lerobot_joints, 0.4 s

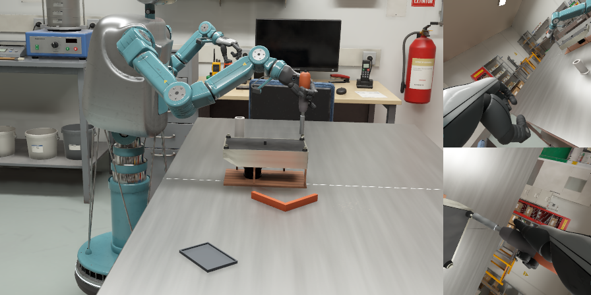R joints 55 40 -19 90 11 -68 -43, 678 -475 1007, 40 -81 -43, 86 49 -12, 0, tips 65 97 79, 21 31 72, 6 30 69. L joints 0 47 52 119 97 -85 -29, 401 420 1012, 35 -24 -91, -74 52 -42, 15, tips 17 -25 106, 17 -68 108, 7 -44 74. Torso joints 241. Base. Camera 518 -2195 1323, -6 96 -26, 100 7 2
{"right_j1.pos": 55.1, "right_j2.pos": 39.7, "right_j3.pos": -18.9, "right_j4.pos": 90.4, "right_j5.pos": 11.5, "right_j6.pos": -67.8, "right_j7.pos": -43.1, "right_grip.pos": 0, "right_thumb_x.pos": 64.7, "right_thumb_y.pos": 96.6, "right_thumb_z.pos": 79.2, "right_index_x.pos": 20.8, "right_index_y.pos": 30.9, "right_index_z.pos": 71.9, "right_middle_x.pos": 5.8, "right_middle_y.pos": 30.1, "right_middle_z.pos": 68.7, "left_j1.pos": 0.5, "left_j2.pos": 47.2, "left_j3.pos": 52.4, "left_j4.pos": 119.3, "left_j5.pos": 96.7, "left_j6.pos": -84.9, "left_j7.pos": -28.6, "left_grip.pos": 16, "left_thumb_x.pos": 17.2, "left_thumb_y.pos": -25.4, "left_thumb_z.pos": 106.4, "left_index_x.pos": 17.3, "left_index_y.pos": -68.0, "left_index_z.pos": 107.7, "left_middle_x.pos": 6.5, "left_middle_y.pos": -43.6, "left_middle_z.pos": 74.3, "t1.pos": 241.1, "forward.pos": 0.0, "left.pos": 0.0, "turn_left.pos": 0.0}

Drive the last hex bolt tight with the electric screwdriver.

{"right_j1.pos": 54.5, "right_j2.pos": 39.8, "right_j3.pos": -18.8, "right_j4.pos": 90.5, "right_j5.pos": 11.2, "right_j6.pos": -67.3, "right_j7.pos": -42.8, "right_grip.pos": 0, "right_thumb_x.pos": 63.8, "right_thumb_y.pos": 96.2, "right_thumb_z.pos": 79.5, "right_index_x.pos": 21.8, "right_index_y.pos": 31.9, "right_index_z.pos": 65.3, "right_middle_x.pos": 5.5, "right_middle_y.pos": 35.0, "right_middle_z.pos": 58.8, "left_j1.pos": 0.5, "left_j2.pos": 47.2, "left_j3.pos": 52.3, "left_j4.pos": 119.3, "left_j5.pos": 96.7, "left_j6.pos": -84.8, "left_j7.pos": -28.6, "left_grip.pos": 16, "left_thumb_x.pos": 17.2, "left_thumb_y.pos": -25.1, "left_thumb_z.pos": 106.2, "left_index_x.pos": 17.4, "left_index_y.pos": -67.2, "left_index_z.pos": 108.1, "left_middle_x.pos": 6.6, "left_middle_y.pos": -43.7, "left_middle_z.pos": 73.7, "t1.pos": 241.0, "forward.pos": 0.0, "left.pos": -0.2, "turn_left.pos": 0.0}
